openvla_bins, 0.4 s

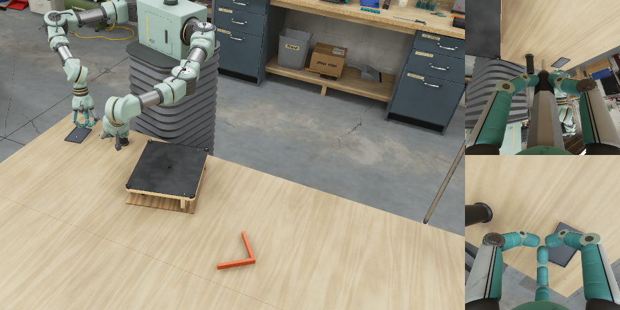R -639 -125 1840, 1 88 47, -96 -13 25, 10, tips 0 -13 132, 11 7 133, -12 7 133. L -439 -84 1550, -33 25 91, -75 52 -41, 22, tips 0 18 145, 12 -8 147, -20 -13 146. Base. Camera 1162, 8 -79 -61

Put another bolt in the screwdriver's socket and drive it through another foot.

92 139 150 149 143 153 18 128 128 128 128 128 128 128 128 128 154 149 82 64 152 123 12 128 128 128 128 128 128 128 128 128 128 128 128
